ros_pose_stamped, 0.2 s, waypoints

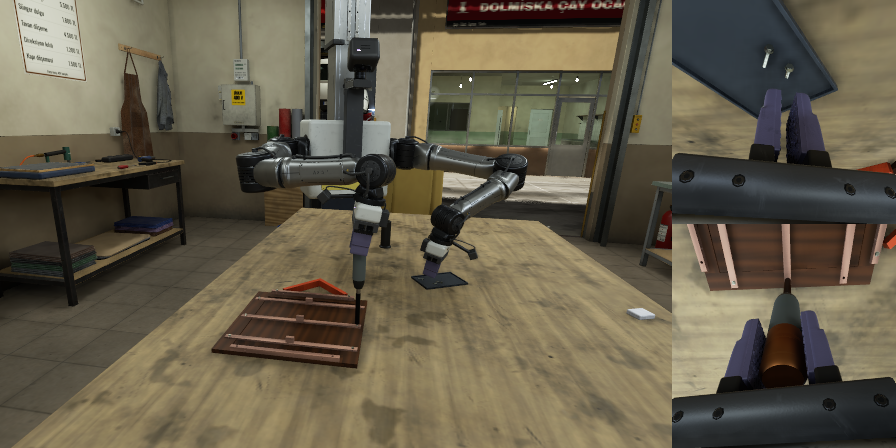R 620 -141 970, -5 -17 -98, -96 28 0, 30. L 405 171 802, -14 -15 -98, 72 -69 1, 10. Base. Camera 1402 -413 1235, -93 26 -25, 26 96 2
right_pose: {position: {x: 0.6202, y: -0.1407, z: 0.9704}, orientation: {x: 0.600, y: -0.796, z: 0.051, w: 0.071}}
right_gripper: {position: 0.0298}
left_pose: {position: {x: 0.4052, y: 0.1706, z: 0.8024}, orientation: {x: 0.915, y: 0.389, z: -0.094, w: 0.043}}
left_gripper: {position: 0.0095}
base: {forward: 0.0000, left: 0.0000, turn_left: 0.000}

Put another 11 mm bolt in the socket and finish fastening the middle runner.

right_pose: {position: {x: 0.6202, y: -0.1406, z: 0.9654}, orientation: {x: 0.599, y: -0.795, z: 0.052, w: 0.071}}
right_gripper: {position: 0.0002}
left_pose: {position: {x: 0.4050, y: 0.1705, z: 0.8024}, orientation: {x: 0.915, y: 0.389, z: -0.094, w: 0.044}}
